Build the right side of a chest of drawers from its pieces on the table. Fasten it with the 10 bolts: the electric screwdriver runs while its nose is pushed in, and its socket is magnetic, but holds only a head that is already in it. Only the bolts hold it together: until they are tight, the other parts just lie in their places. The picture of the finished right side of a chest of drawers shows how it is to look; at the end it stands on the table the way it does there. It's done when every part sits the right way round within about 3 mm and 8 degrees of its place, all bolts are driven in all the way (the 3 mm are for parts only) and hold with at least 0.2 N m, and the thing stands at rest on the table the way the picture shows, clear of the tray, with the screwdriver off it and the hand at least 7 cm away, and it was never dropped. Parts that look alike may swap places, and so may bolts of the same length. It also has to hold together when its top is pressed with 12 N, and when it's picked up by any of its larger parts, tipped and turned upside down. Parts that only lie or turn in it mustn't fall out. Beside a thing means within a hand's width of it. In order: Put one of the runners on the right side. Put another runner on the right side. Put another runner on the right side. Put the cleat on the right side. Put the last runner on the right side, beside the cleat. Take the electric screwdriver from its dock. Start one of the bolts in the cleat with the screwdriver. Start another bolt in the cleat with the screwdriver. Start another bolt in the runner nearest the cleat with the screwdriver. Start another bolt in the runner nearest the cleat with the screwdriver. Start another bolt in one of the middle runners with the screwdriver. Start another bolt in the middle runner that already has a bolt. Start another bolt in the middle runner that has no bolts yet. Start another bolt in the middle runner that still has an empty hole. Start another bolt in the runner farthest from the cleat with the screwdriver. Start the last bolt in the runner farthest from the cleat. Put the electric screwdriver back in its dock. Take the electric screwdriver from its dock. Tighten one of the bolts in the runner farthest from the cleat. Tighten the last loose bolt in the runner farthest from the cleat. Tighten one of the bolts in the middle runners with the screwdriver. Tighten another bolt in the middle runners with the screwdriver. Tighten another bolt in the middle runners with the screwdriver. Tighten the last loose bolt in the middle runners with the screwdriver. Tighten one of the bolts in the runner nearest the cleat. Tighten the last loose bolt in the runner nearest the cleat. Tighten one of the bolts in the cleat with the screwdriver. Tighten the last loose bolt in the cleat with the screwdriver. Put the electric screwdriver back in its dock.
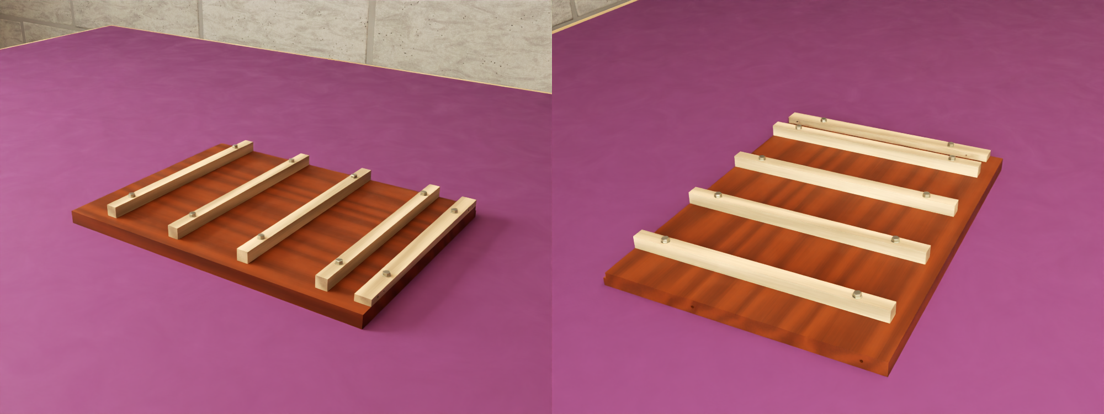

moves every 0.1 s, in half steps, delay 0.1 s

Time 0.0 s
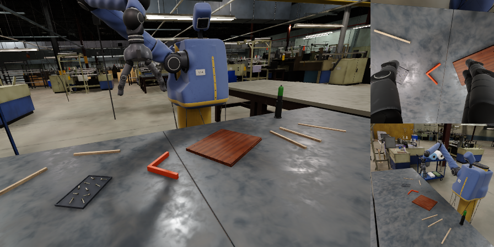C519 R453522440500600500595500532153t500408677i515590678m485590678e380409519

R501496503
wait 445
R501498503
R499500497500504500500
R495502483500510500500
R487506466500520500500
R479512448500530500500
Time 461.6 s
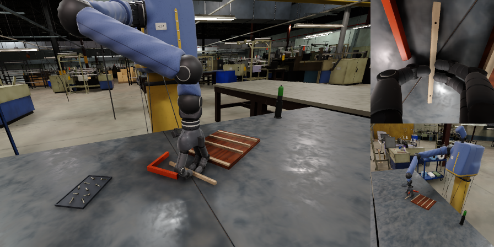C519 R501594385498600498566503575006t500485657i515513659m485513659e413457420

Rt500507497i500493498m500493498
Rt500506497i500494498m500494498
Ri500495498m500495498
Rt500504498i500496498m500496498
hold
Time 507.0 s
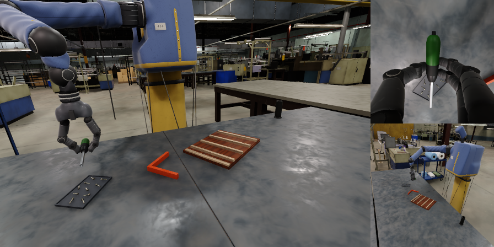C519 R400569399499600504592499540022t500477676i515521678m485522677e321441455

hold
R503496503
hold
hold
hold
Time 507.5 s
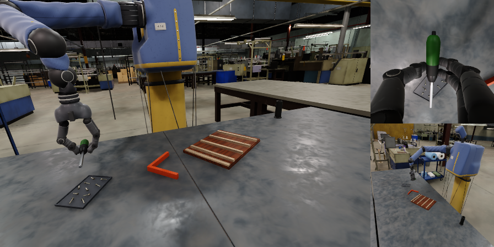C519 R400569399499600504592500539022t500477676i515521678m485522677e321442455

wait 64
R502488501
R504480499
R515470488497508501500
R529466472496522501500
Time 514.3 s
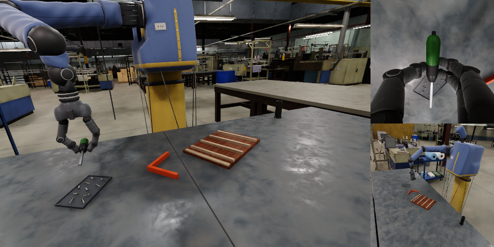C519 R401566398499600504593500538022t500477676i515521678m485522677e321441454

R542466460492542497500
R549474458489560496500e521502482
R549480458488570493500
R547488458488574491500
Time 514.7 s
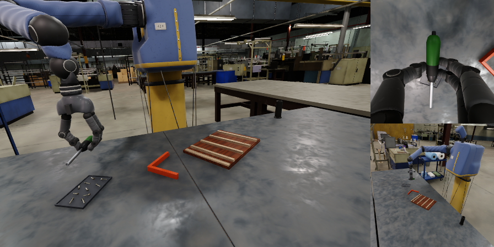C519 R410561388501600497600499499022t500477676i515521678m485522677e326441451

R545494459489576490500
R547496459489576490500e517518487
R544498461490574488500
R544500461489574483500
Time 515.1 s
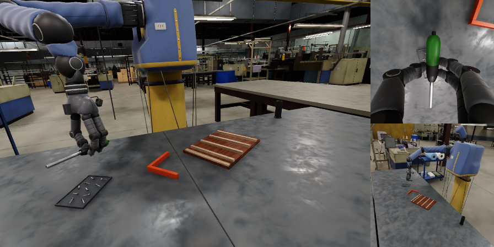C519 R419562379505599488585490448022t500477676i515521678m485522677e330445448

R545500459490574481500
R545502459490576481500e518524492
R545504459492574480500
R547506459491574478500
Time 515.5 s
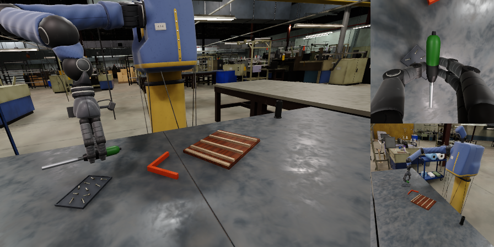C519 R428563370509597479543477413022t500477676i515521678m485522677e334450446

R542510460492572476500
R540512459492572474500e518534498
R540516459495568473500
R540522459494562475500
